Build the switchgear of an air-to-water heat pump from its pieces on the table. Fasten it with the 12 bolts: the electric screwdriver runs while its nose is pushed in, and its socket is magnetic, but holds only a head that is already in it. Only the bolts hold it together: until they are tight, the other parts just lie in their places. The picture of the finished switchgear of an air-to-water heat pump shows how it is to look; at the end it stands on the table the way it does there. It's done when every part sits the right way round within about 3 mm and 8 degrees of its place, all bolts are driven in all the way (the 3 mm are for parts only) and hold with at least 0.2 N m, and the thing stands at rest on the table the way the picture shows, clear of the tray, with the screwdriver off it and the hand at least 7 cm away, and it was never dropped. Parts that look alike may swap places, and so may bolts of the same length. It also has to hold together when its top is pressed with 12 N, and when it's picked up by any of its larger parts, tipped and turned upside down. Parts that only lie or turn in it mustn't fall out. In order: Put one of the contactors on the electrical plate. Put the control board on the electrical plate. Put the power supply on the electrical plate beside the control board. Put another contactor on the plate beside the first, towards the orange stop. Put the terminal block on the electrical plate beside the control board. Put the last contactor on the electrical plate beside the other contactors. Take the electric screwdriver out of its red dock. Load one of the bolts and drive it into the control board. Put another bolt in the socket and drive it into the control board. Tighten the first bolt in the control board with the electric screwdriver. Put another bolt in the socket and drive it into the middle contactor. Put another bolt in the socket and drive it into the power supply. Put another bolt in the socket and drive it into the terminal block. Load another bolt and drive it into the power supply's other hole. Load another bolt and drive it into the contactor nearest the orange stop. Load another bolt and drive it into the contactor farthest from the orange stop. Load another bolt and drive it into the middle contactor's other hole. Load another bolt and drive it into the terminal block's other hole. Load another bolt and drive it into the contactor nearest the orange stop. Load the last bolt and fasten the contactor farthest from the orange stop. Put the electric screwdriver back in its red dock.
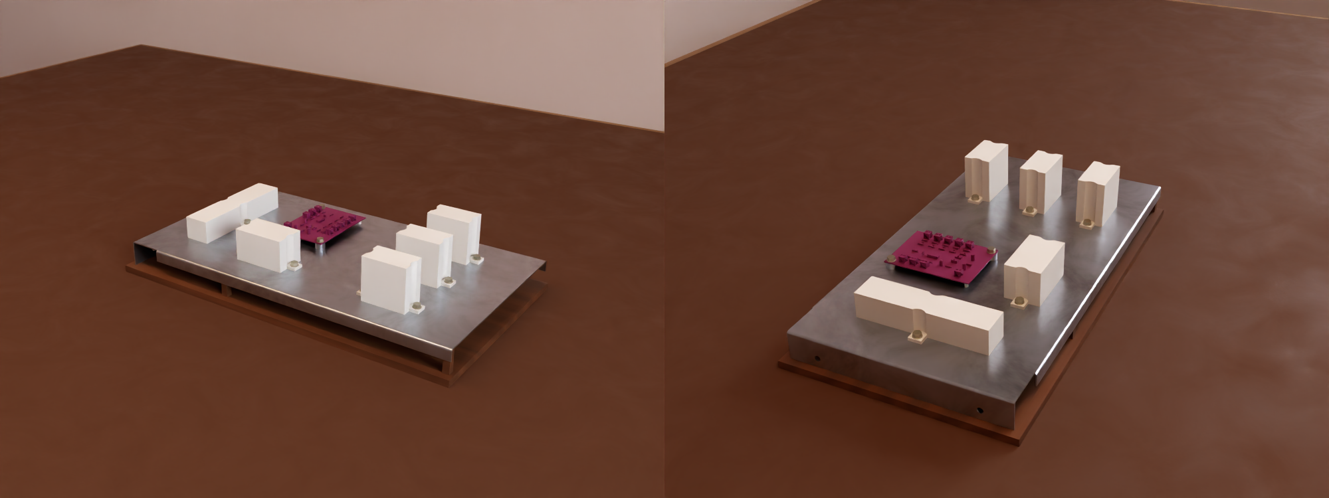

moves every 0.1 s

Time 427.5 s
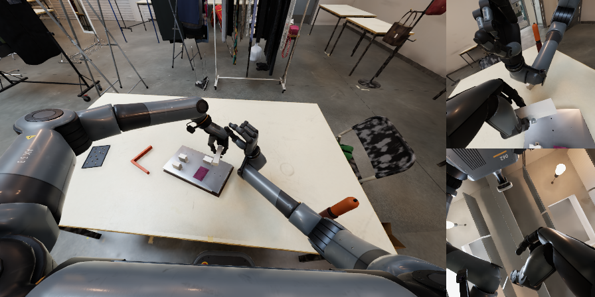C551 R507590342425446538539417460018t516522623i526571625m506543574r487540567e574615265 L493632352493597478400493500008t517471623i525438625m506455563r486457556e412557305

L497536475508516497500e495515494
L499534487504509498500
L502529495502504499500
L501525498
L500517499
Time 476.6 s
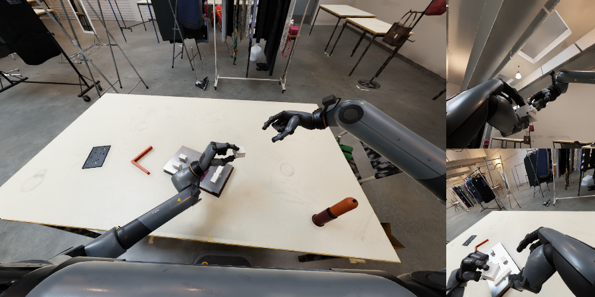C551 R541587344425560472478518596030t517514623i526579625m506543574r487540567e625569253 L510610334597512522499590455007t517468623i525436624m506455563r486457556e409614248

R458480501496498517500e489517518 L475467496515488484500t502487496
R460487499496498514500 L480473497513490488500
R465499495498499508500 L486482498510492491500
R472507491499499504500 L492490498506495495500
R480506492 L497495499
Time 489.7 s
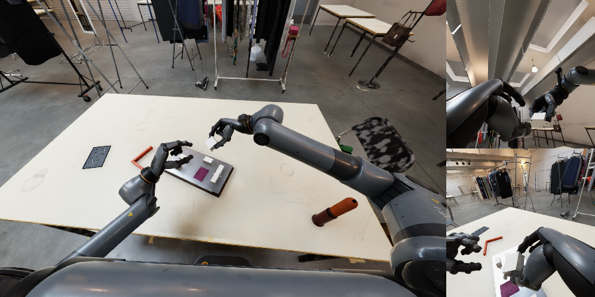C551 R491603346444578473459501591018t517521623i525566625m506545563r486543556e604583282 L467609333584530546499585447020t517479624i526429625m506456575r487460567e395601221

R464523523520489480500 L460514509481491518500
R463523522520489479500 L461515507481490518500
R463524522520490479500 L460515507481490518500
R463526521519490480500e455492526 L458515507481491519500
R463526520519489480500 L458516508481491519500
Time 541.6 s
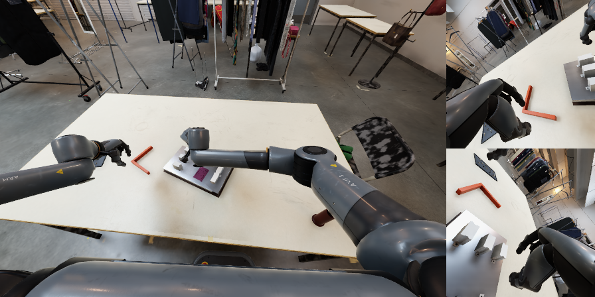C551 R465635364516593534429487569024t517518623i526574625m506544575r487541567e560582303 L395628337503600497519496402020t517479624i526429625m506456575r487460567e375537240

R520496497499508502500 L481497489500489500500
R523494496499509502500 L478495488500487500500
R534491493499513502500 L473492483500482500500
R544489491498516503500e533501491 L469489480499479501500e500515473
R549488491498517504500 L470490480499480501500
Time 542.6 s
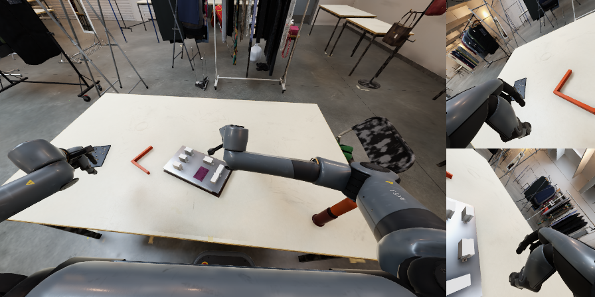C551 R506623358518596520475485596024t517518623i526574625m506544575r487541567e592584291 L375623323505600499563496422020t517479624i526429625m506456575r487460567e375553219

R549489492498518503500
R550489492498517504500 L501500500
R550489491498517504500e528492478
R550489491498517504500 Le500503500
R550488491498517504500
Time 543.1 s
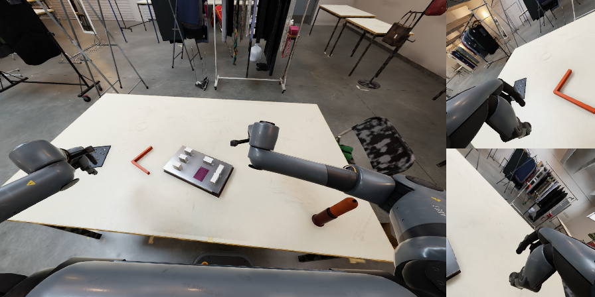C551 R532617354515598511508487599024t517518623i526574625m506544575r487541567e607582279 L375623323504600499563496422020t517479624i526429625m506456575r487460567e375553219

R550487491498517503500
R549485491498518503500e521484478
R548485491498518504500
R549486491498517504500
R549489491497517504500
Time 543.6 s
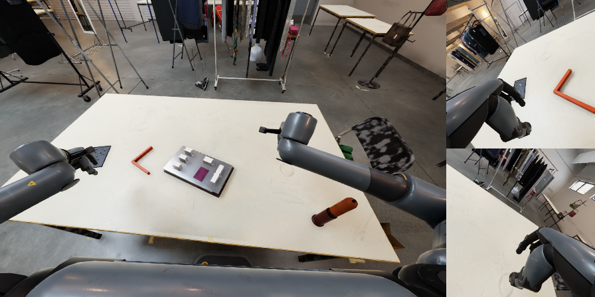C551 R559610350510599504540492591024t517518623i526574625m506544575r487541567e619575266 L375624323504600499563496422020t517479624i526429625m506456575r487460567e375553219

R548489493498517504500
R545489493498516503500e514481480
R539490493498514502500
R531491494499511502500
R522493496499508502500
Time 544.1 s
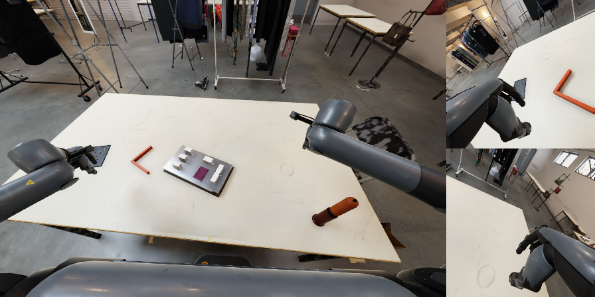C551 R581603347504600499564498577024t517518623i526574625m506544575r487541567e626565255 L375622324504600499563496422020t517479624i526429625m506456575r487460567e375553219

R513496497499505501500
R506499499
R502500500
hold
hold
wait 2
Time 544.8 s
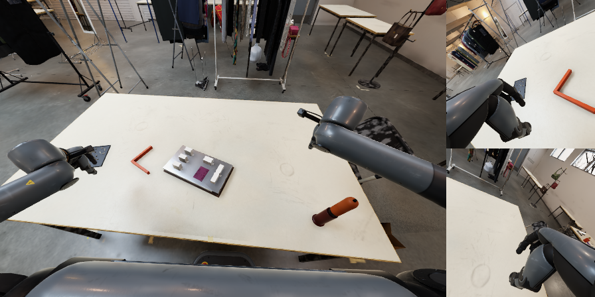C551 R585602347503600498567500574024t517518623i526574625m506544575r487541567e627563254 L375623323504600499563496422020t517479624i526429625m506456575r487460567e375553219

R501500499 L501500501 B500500496
R504500497500501500500 L504500504500501500500 B500500489
R509500493500503500500 L508500509500502500500 B500500481
R514500490500503500500 L512499513500503500500 B500500474
R515500490500503500500 L514499514500503500500 B500500467
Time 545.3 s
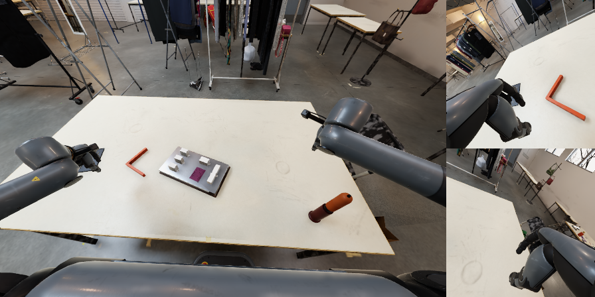C551 R588602344503600498569499572024t517518623i526574625m506544575r487541567e628561250 L378623327504600499560496420020t517479624i526429625m506456575r487460567e375552223

R514500490500503500500 L513499513500503500500 B500500461
R512500491500503500500 L512500512500503500500 B500500456
R511500491500503500500 L511500510500503500500 B500500451
R510500491 L510499510500502500500 B500500446
R510500491500502500500 L510499510500502500500 B500500441
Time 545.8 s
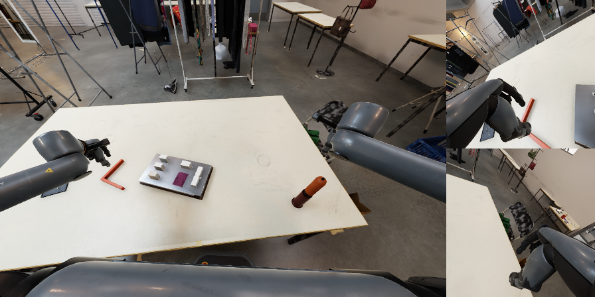C551 R595602339503600498573499569024t517518623i526574625m506544575r487541567e630554243 L384623333504600498556496417020t517479624i526429625m506456575r487460567e374548232

R511500492500503500500 L510499510500503500500 B500500436
R510500492500503500500 L510500509e500495512 B500500431
R509500492500502500500e501498489 L510500508500502500500e500501510 B500500426
R509500492500502500500e500509489 L510500508501502500500e499509506 B500500423
R508500493500502500500e500516491 L508500507500502500500e499518503 B500500421
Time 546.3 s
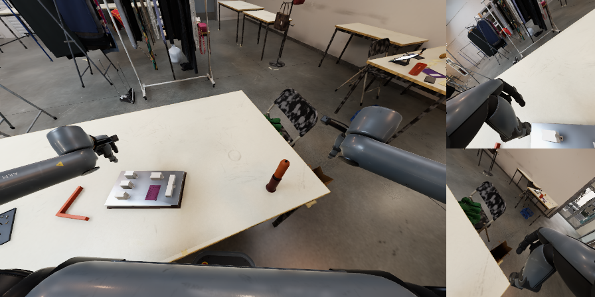C551 R600603335502600498576499565024t517518623i526574625m506544575r487541567e630553237 L389623338504600498553496415020t517479624i526429625m506456575r487460567e374547238

R506500494e499518493 L507499505500502500500e499521500 B500500419
R503495498501501499500e499520496 L503508497498501500500e500522497 B500500416
R502490502503501499500e498518498 L500515490496500500500e500517496 B500500414
R502493501e498519499 L498517489496499500500 B500500414
Re497517499 L499510493 B500500414
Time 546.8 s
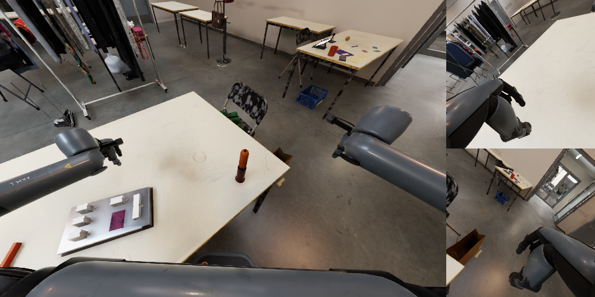C551 R602600335503600501577497564024t517518623i526574625m506544575r487541567e629562235 L391628336504600493552492415020t517479624i526429625m506456575r487460567e374556237

R501502498499500500500 L500504496499500500500e500505498 B500500414
R501503498 L500500499 B500500415
R501504497 L500497501500500500500 B500500417
R499504498499500500500 L500490505502500500500 B500500419
R498507498498500500500 L501488507503500500500 B500500421
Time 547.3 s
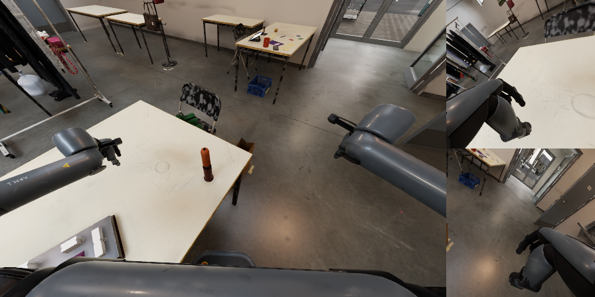C551 R602600334503600499577499564024t517518623i526574625m506544575r487541567e629566234 L391626336504600493552492415020t517479624i526429625m506456575r487460567e373556236

R497503501 L501486509504500500500 B500500425
R495500504500499500500e500495505 L499488506504500500500 B500500428
R494500506500498500500 L495495499502499500500e501501494 B500500433
R493500506500498500500 L492499494 B500500437
R492500506500498500500e501496509 L491501491500498500500e500497491 B500500442
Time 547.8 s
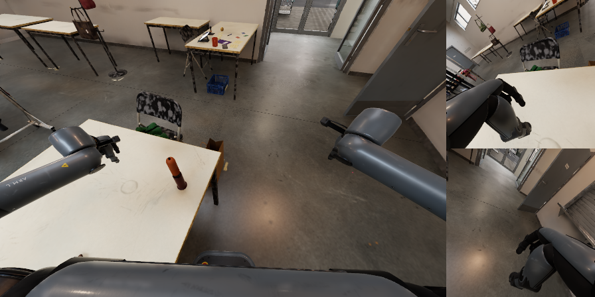C551 R600604336503600498575499566024t517518623i526574625m506544575r487541567e628566237 L389624338504600498553496415020t517479624i526429625m506456575r487460567e374559234

R491500507500498500500e501495511 L490501491500498500500e499494491 B500500447
R490499508500498500500e501493511 L490500491500498500500e500493491 B500500453
R489499509500497500500 L489499490500497500500e500493490 B500500459
R489500509500497500500e499496512 L489500489500497500500e501495489 B500500466
R488499509500497500500e499495513 L489500488500497500500e501496489 B500500472
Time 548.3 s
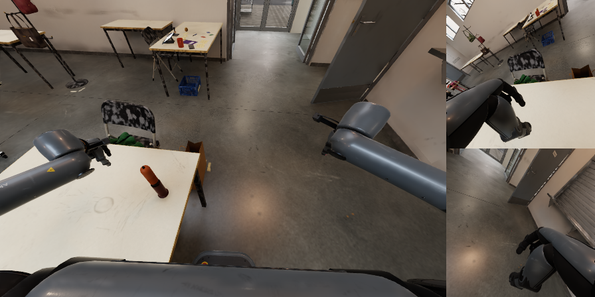C551 R594603340503600498572499569024t517518623i526574625m506544575r487541567e628563244 L384623333504600498557496418020t517479624i526429625m506456575r487460567e374554229

R487499510501497500500e499497513 L488500488500497500500 B500500479
R487501509500497500500 L488501488500497500500e501501487 B500500485
R487499510500497500500e497503513 L488500488500497500500 B500500492
R487500510500497500500 L488500487500497500500 B498500497
R488500508 L489500488500497500500 B492499500
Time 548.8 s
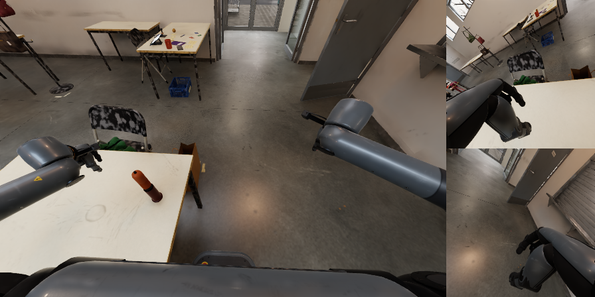C551 R587603345503600498568499573024t517518623i526574625m506544575r487541567e627564251 L377623326504600499561496421020t517479624i526429625m506456575r487460567e374554222

R491500504500498500500e498502508 L492501490 B484499501
R495498501 L496499493 B474499500
R500498497 B465500498
R502498496 L501498498 B457500497
B451500498
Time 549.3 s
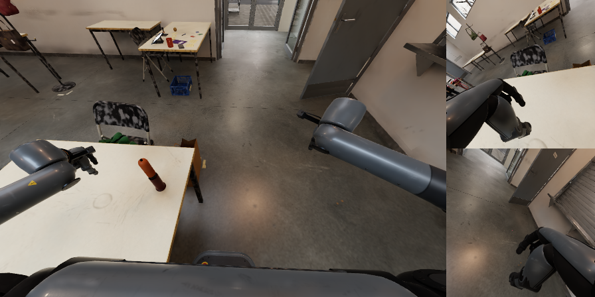C551 R585603346503600498567499574024t517518623i526574625m506544575r487541567e627564253 L376623324504600499562496422020t517479624i526429625m506456575r487460567e375555219

B444500500
R499499499 L499500498 B439500499
B435500499
R499499499 B432500499
L500499499 B431500499
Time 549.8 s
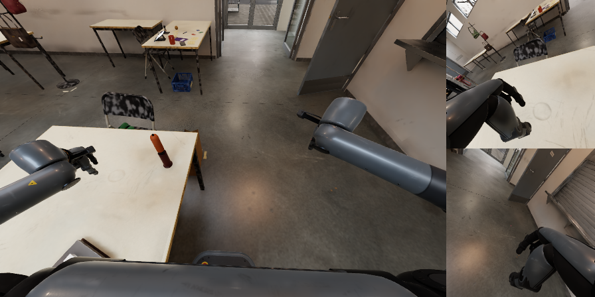C551 R585603347503600498567499574024t517518623i526574625m506544575r487541567e627564253 L376623324504600499562496422020t517479624i526429625m506456575r487460567e375555219

B431500499
R499500501 L499500500 B431500500
B433500500
R500500500 B437500500
B442500499
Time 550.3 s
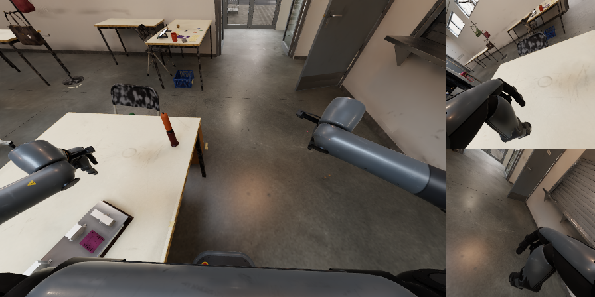C551 R585603347503600498567499574024t517518623i526574625m506544575r487541567e627565254 L375623324504600499562496422020t517479624i526429625m506456575r487460567e375555220

B447500500
L500501501 B454500500
B461500500
B469500499
B478500500
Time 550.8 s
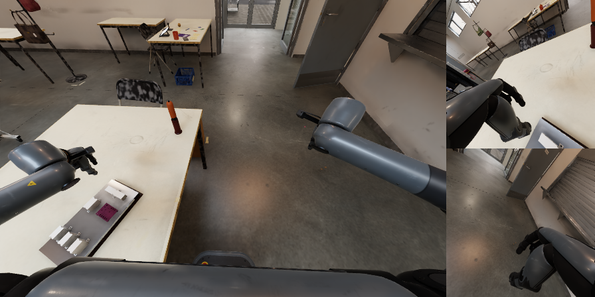C551 R585603347503600499567499574024t517518623i526574625m506544575r487541567e627565254 L375623324504600499562497422020t517479624i526429625m506456575r487460567e375555220

B488500500
B496500502
R498502504 L499501501499499500500 B500500506
R493501506500498500500 L495501495499498500500e501499495 B501500514
R488499508500497500500 L490500488500497500500 B501500524
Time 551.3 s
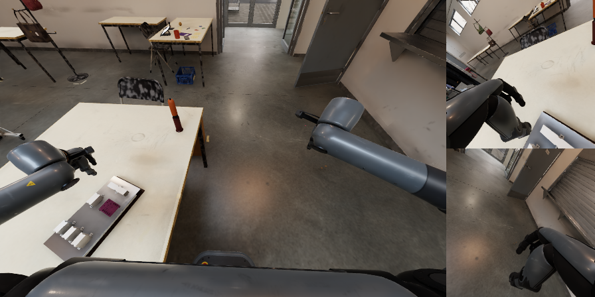C551 R583603347503600498566499575024t517518623i526574625m506544575r487541567e626565254 L374624322504600498564496423020t517479624i526429625m506456575r487460567e375555217

R483499509500497500500 L486499483501496500500 B500500533
R482499510500496500500 L485500482500496500500 B500500539
R484500509500496500500 L487501484500497500500 B500500545
R486500508500497500500 L490500487500497500500 B500500550
R487500508500497500500 L491500487500497500500 B500500556
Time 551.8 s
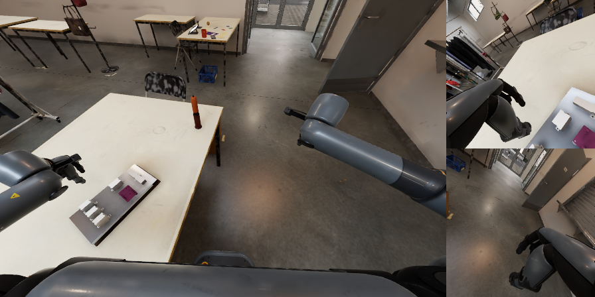C551 R575603352503600498561499579024t517518623i526574625m506544575r487541567e622570262 L368624314504600499568496427020t517479624i526429625m506456575r487460567e378558209

R487500507500497500500 L491500487500498500500 B500500562
R487500506501497500500 L490500487500498500500e504498489 B500500568
R487499506501498500500 L490500487500497500500 B500500573
R488500506500498500500 L492500488500497500500 B500500576
R491500505500498500500 L494500490 B500500579
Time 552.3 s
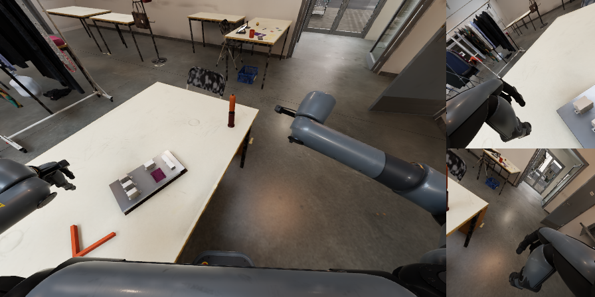C551 R568603356503600499558499582024t517518623i526574625m506544575r487541567e619572268 L363623307505600499572496431020t517479624i526429625m506456575r487460567e381558203

R493500503500498500500 L495500492500498500500 B500500582
R494499503 L496500493 B500500584
R494499503500499500500 L496500494 B500500585
R496500502 L497500496 B500500585
R498500500 L499500498500499501500 B500500585
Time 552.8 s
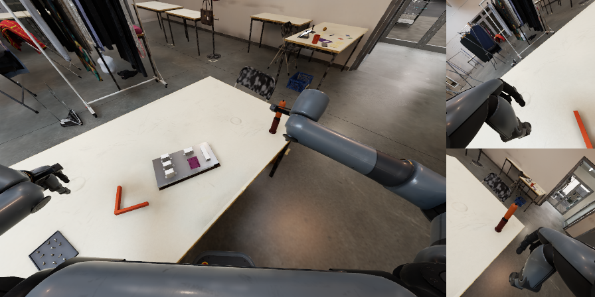C551 R565603358504600498556499583024t517518623i526574625m506544575r487541567e617574271 L361624304505600499573496432020t517479624i526429625m506456575r487460567e382559200

R500500499 B500500583
R502500499 L502499502500500500500 B500500580
R505500498 L503499504500501500500 B500500577
R506500497500501500500e505495495 L504500505500501500500 B500500574
R507500496500502500500 L505500506500501500500 B500500570
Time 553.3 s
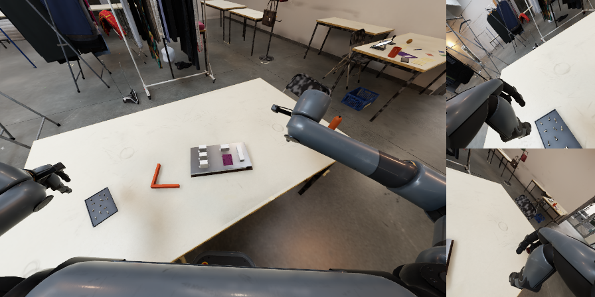C551 R566603357504600499556499583024t517518623i526574625m506544575r487541567e618573270 L362623305504600499573497432020t517479624i526429625m506456575r487460567e382559201

R508499496500502500500 L506500508500502500500 B500500565
R510500495500502501500 L507500510500503500500e495495510 B500500559
R512500494500502501500 L508500512 B500500552
R514500493500503500500 L509499513500502500500 B500500546
R514500492500503500500 L510499514500503500500 B500500539
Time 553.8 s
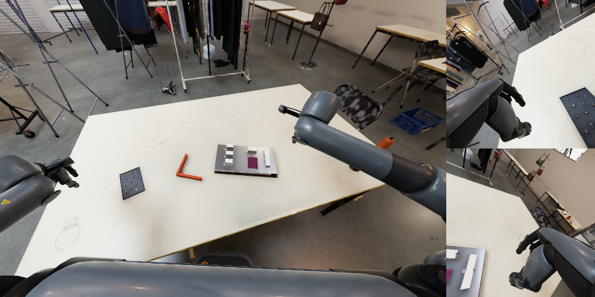C551 R572603354503600498560499580024t517518623i526574625m506544575r487541567e621570265 L366623311504600499570496429020t517479624i526429625m506456575r487460567e379557207

R514500491500503500500 L511500514500504500500 B500500532
R515500491500503500500 L512500514500503500500 B500500524
R516500491500503500500 L513499515500503500500 B500500517
R516500491500504500500 L513499516500504500500 B500500509
R516500490500504500500 L513500516500504500500
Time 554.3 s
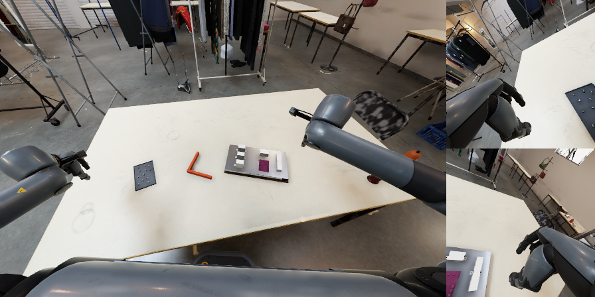C551 R580603350503600498565499576024t517518623i526574625m506544575r487541567e625567258 L372623319504600498565496424020t517479624i526429625m506456575r487460567e376556214

R515500491500503500500e507488487 L511499514500503500500
R510500493500502500500 L508499510500502500500e497494511
R505500496 L504500505
hold
hold
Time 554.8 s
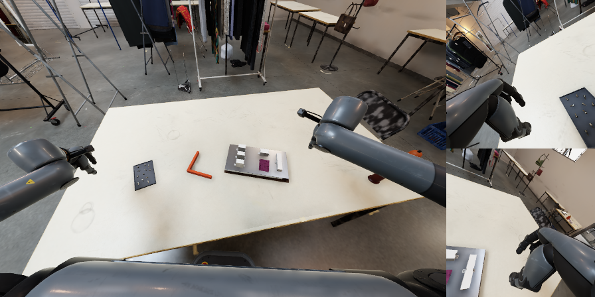C551 R585602347503600499567499574024t517518623i526574625m506544575r487541567e627563253 L375622323504600498563496422020t517479624i526429625m506456575r487460567e375553220

L500500500
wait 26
Ri500501500
Rt500495502i501508502m500500508r500499503
Rt500484502i502518502m500510529r501497519
Rt500475500i503526499m500537545r499519545
Rt500476497i502523497m500560537r496553550
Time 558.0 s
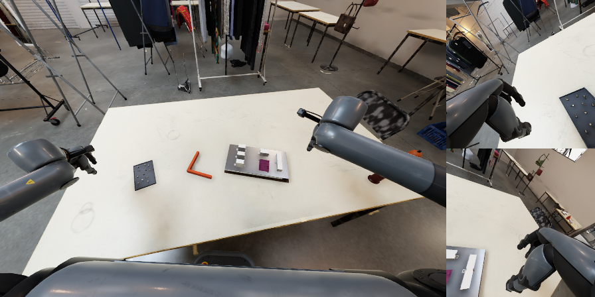C551 R585602347503600498567499574055t517503625i528593627m506555607r487540591e627563254 L375622323504600498563496422020t517479624i526429625m506456575r487460567e375553219

Rm500544519r495565530
Rm500524501r496546507
Rm500511499r498520498
Rr499507499
hold
